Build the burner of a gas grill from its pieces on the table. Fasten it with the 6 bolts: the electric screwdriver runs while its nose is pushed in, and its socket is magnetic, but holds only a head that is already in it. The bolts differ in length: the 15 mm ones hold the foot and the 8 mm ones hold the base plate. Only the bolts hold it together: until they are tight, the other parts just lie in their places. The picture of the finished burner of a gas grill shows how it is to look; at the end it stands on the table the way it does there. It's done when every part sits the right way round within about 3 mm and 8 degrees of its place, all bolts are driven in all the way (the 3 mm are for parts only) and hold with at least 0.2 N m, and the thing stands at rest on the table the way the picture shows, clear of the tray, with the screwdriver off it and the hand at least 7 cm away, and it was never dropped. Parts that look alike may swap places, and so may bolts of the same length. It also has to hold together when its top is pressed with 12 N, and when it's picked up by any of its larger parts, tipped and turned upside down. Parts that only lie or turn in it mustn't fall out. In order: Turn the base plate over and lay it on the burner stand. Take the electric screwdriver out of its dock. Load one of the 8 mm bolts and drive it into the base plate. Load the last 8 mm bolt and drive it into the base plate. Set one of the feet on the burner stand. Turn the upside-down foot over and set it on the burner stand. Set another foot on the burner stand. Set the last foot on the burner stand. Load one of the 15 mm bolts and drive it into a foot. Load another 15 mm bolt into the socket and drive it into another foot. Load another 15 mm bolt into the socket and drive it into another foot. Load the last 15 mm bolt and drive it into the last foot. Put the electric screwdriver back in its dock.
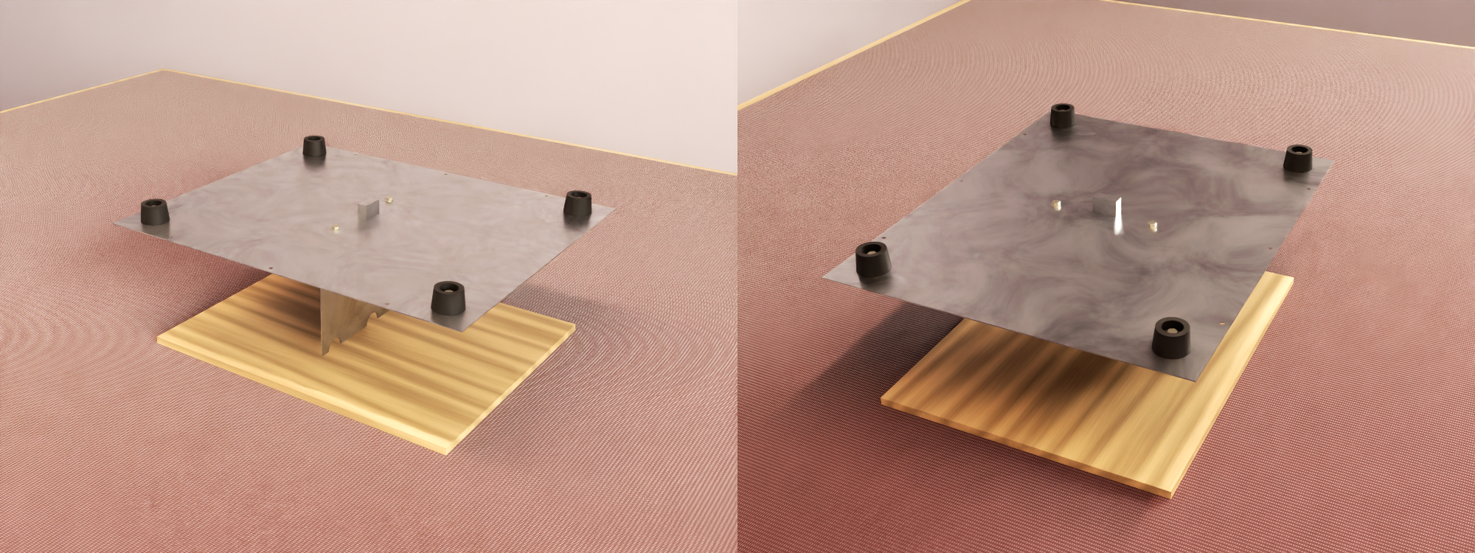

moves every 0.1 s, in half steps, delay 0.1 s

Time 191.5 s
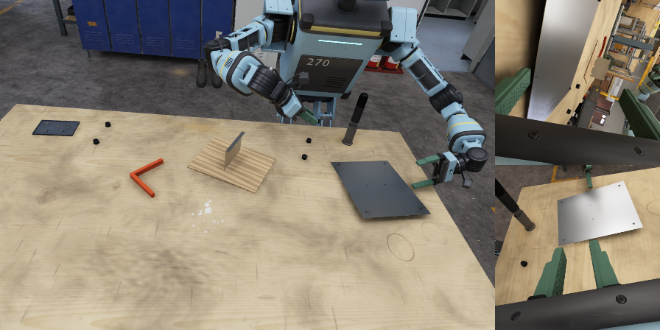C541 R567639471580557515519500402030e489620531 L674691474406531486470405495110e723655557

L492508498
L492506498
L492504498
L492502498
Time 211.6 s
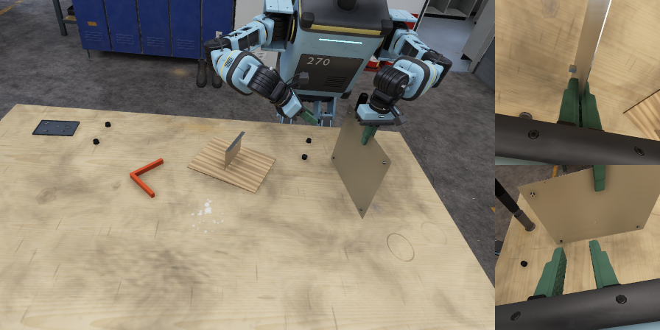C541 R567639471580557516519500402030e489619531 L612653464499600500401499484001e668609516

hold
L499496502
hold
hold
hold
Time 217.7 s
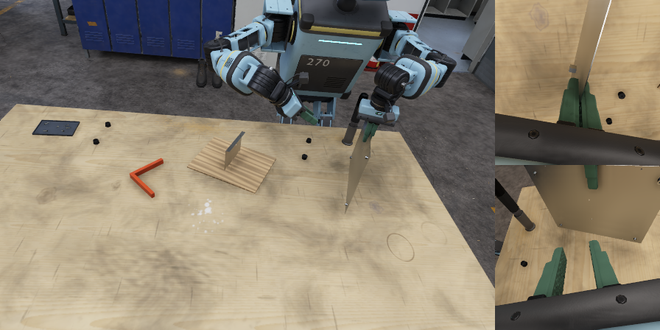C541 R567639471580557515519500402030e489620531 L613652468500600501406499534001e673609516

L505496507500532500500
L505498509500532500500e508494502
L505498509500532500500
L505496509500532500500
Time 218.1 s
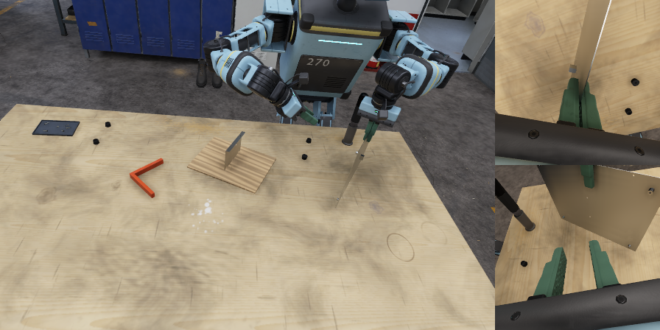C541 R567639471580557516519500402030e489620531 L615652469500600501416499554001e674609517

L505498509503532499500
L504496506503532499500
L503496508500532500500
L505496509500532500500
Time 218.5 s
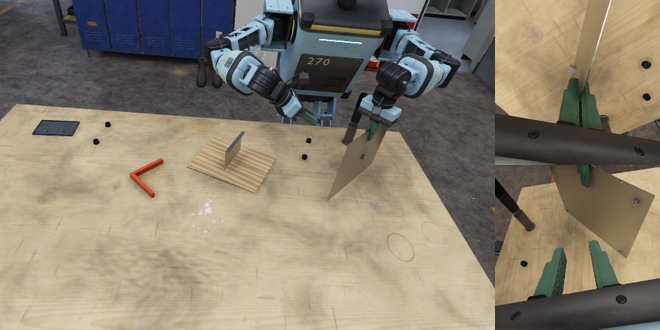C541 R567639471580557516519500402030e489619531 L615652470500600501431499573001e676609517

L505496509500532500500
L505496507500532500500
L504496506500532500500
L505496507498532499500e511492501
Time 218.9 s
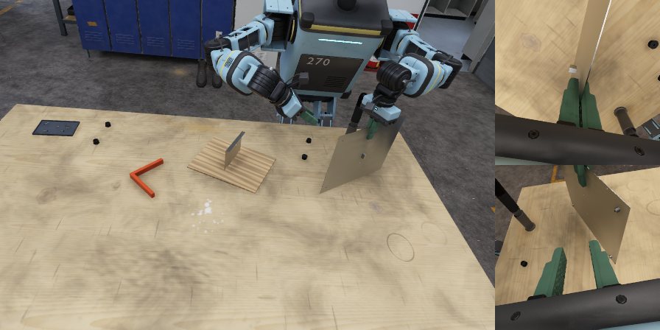C541 R567639471580557516519500402030e489619531 L616652472500600501452499588001e678609517

L505498509496532498500
L505496507495532497500
L505494504495532497500
L505496504492530498500
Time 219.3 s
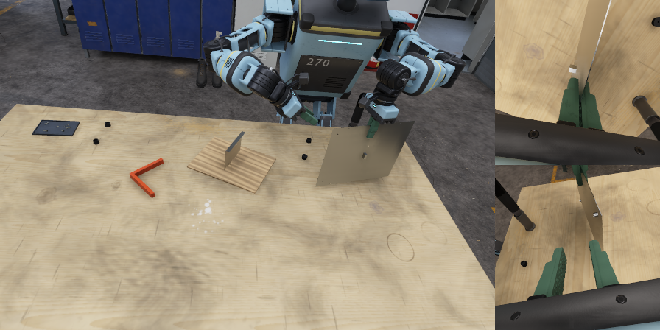C541 R567639471580557515519500402030e489620531 L617652474501600498475502597001e681608517

L504498506491532500500
L504496506489532499500
L505496504487532498500
L505496504487532500500
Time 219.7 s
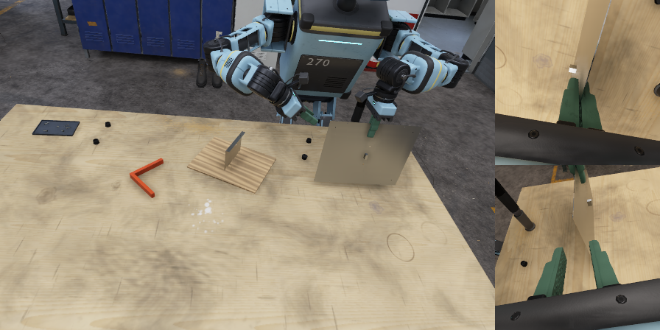C541 R567639471580557515519500402030e489620531 L618652475500600491499509600001e684609518

L504496506488532501500e529496510
L502496505486532502500
L502494505485532504500
L502498505487532505500
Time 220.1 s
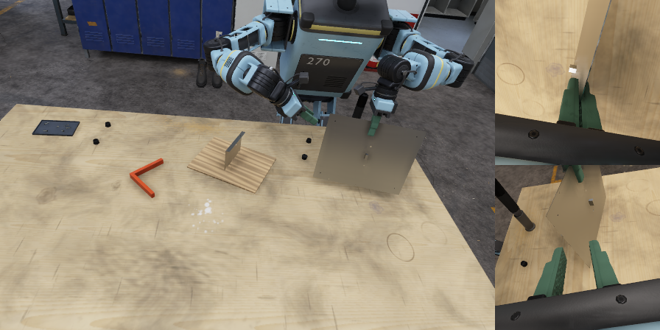C541 R567638471580557515519500402030e489619531 L619651476496598481523520595001e690608520

L502494505486532506500
L502494505486532506500
L502494505486532506500
L499496506486530506500
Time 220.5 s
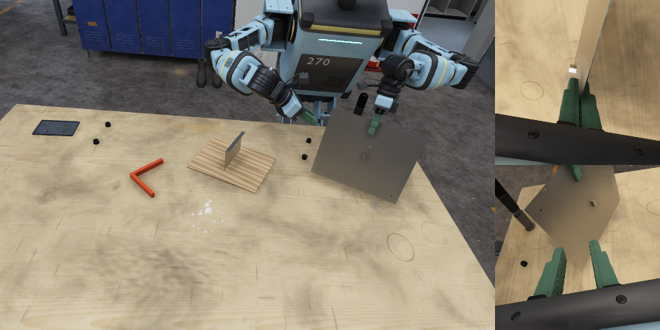C541 R567639471580557516519500402030e489619531 L619651477486595473545531584001e697611522

L499496506487530509500
L501494507488532510500e536508518
L501494507488532510500
R502500501 L500494509488532510500
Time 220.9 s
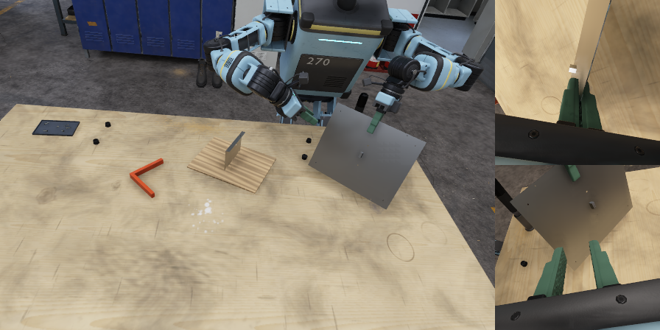C541 R567639471580557515519500402030e489619531 L619651478472591469561542568001e704614526

R508504502 L500496509491532509500
R518512504 L500496509493532510500
R534522508 L500494509493532510500
R550532511499498497500 L502496510494532508500
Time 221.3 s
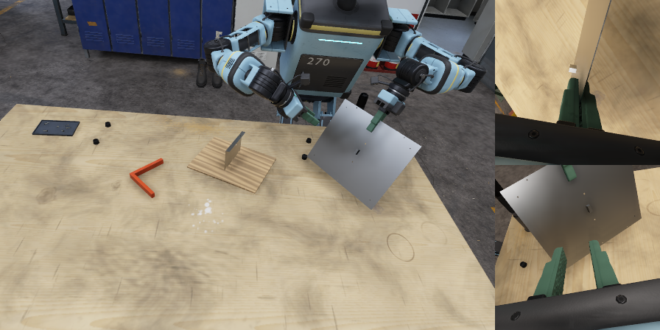C541 R569640471580557515519500402030e489620531 L619651480458586472572550548001e710617529

R567544513 L502496510496532507500
R576552513 L502496510496530507500
R582552515498500499500 L502496510497526505500
R579550516 L503496508496522503500
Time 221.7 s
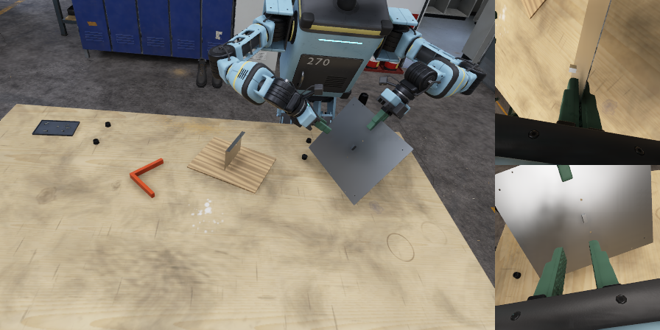C541 R583649474581557516520500402030e494625528 L619650482448583482578555528001e713620531

R571546514 L501496507496516503500e502498501
R561542512 L502496505499510502500
R547532509 L502496501499506502500
R534524508
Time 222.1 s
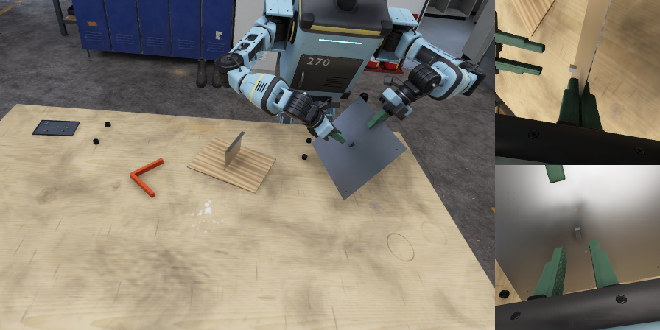C541 R598659477581557516520499402030e501631525 L620650484445583488581556517001e713620531

R518514504 L499498502
R510506503
hold
R500500500500498500500
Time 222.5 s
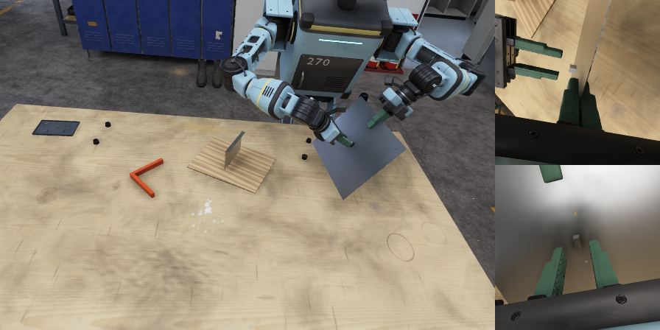C541 R603663478581556516520499402030e504633524 L620650484445583489581556516001e713620531

hold
hold
hold
hold
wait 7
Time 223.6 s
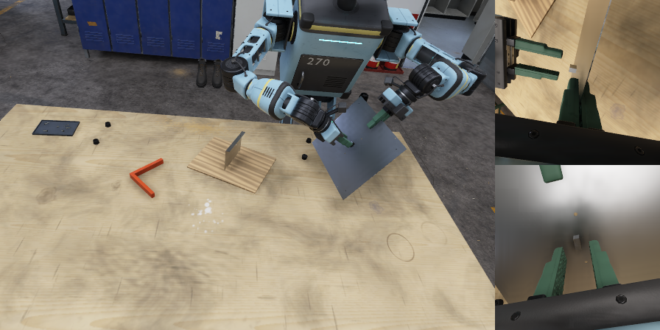C541 R603663478581556516521499402030e504633524 L620650484445583489581556516001e713620531

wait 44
R502500501
R508506502
R513510504500502500500
R516510503
R516508503
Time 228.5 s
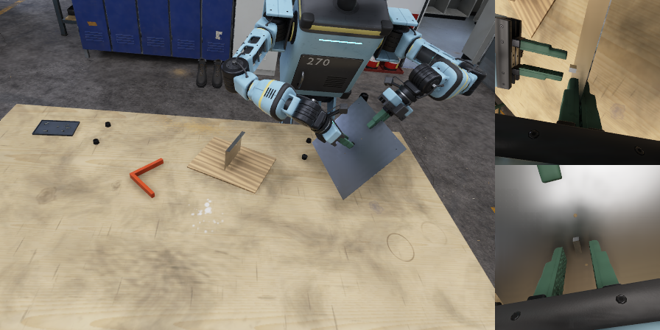C541 R605664478581556516520499402030e505633524 L620650484445583489581556516001e713620531

R513508502
R510508503502500501500
R507506504
R505504503
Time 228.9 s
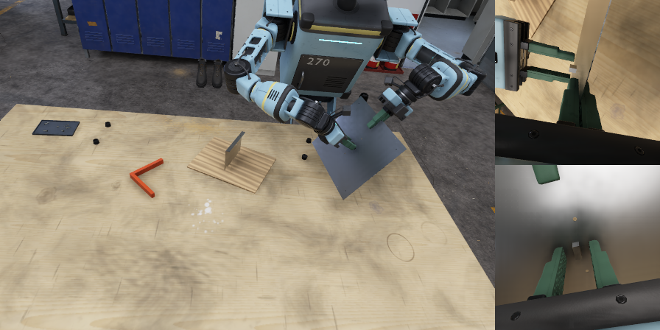C541 R608666479581557516520500402030e507634523 L620650484445583489581556516001e713620531

R504502502
R504502502
R502502501500500500470
hold
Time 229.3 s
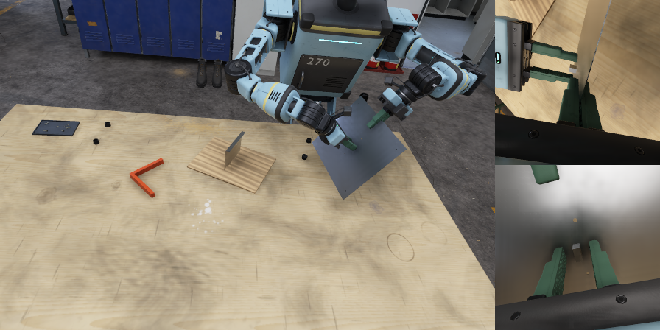C541 R609666479581557516520500402030e508634523 L620650484445583489581556516001e713620531

hold
hold
L500498500
hold
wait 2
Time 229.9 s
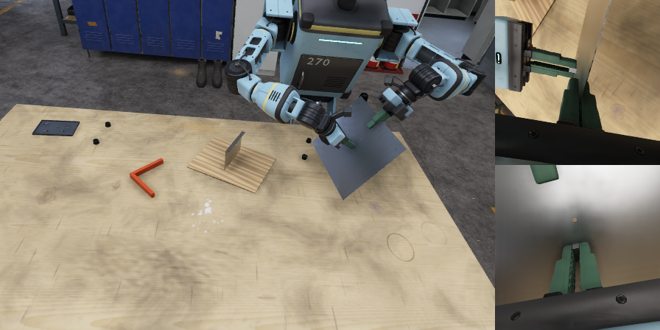C541 R609666479581557516520500402008e508634523 L620650484445583489581557516001e713620531

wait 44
L500498500500500500525
hold
hold
hold
hold
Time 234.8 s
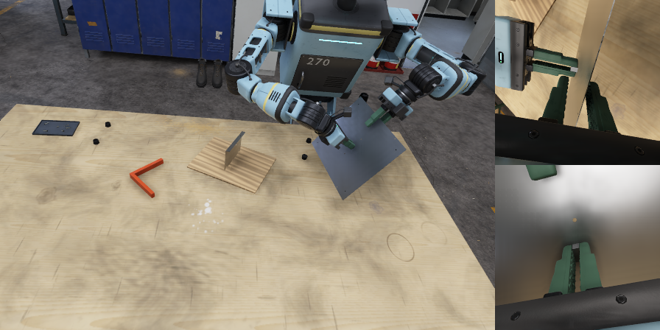C541 R609667479581557516520500402008e508634523 L620650484445583489581556516026e713620531

hold
hold
R500496500
hold
hold
hold
hold
hold
hold
L500500500
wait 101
L502498501
L505494503
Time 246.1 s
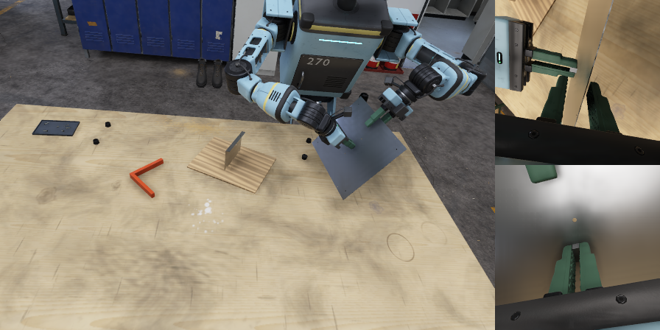C541 R609666479581557516520500402008e508634523 L620650484445583489581557516026e713620531

L510484503
L519474502
L525464503
L530456506
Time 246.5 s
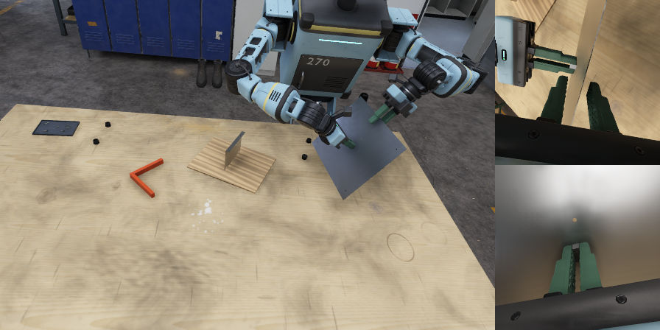C541 R609666479581557516520500402008e508634523 L623646484445583489581556516026e715619532

R497496501 L534456508503496499530
R495496502499498502500 L533462505505490498500
R488494501496496507500 L531472504507482495500
R479494503493494514500 L531484504509476491500e514474511
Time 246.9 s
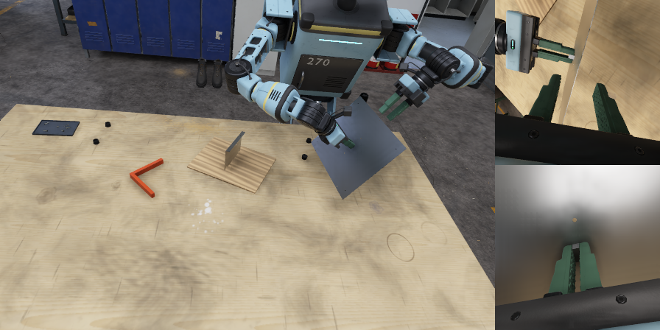C541 R608666479579558517521500402008e508634523 L630637485446583488581555522048e719615535

R469492505490490520500 L530492503512470490500
R462490506490488524500 L530498503513468491500
R458488504489486528500 L530500503514466489500
R458484504488486530500 L530498503512466488500
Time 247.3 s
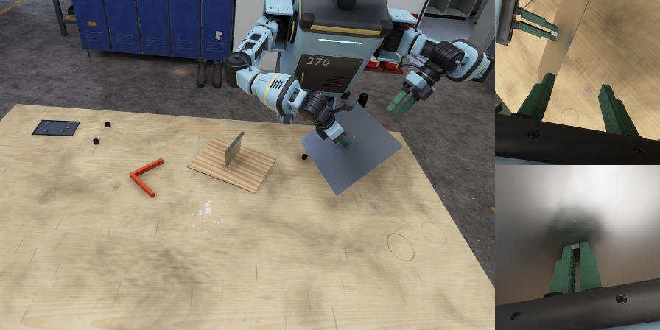C541 R601665480567572518528497404008e506627522 L636636486455588484577547544056e721611537

R457486506488486530500 L530498503512466488500
R457488506488486530500 L530498503512466488500
R460490505488486530500e502454496 L530498501512466488500
R460488505488486530500 L532500502512466488500
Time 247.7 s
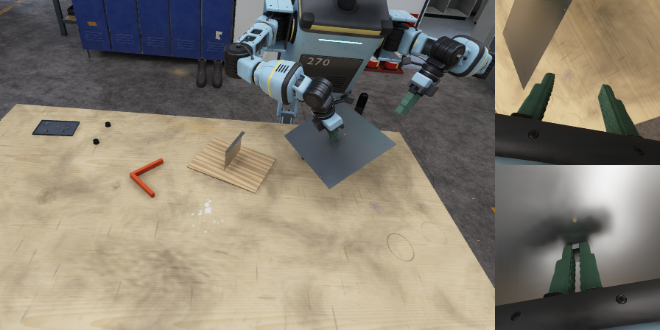C541 R592663481547587516540496408008e506618521 L643635487467593483566535566056e722607538

R459486507488486530500 L531498504514466489500
R456488508488486530500 L530500503514466489500
R453488506489484528500 L528498502512466490500e497480501
R446494507489482523500 L530498503512466490500
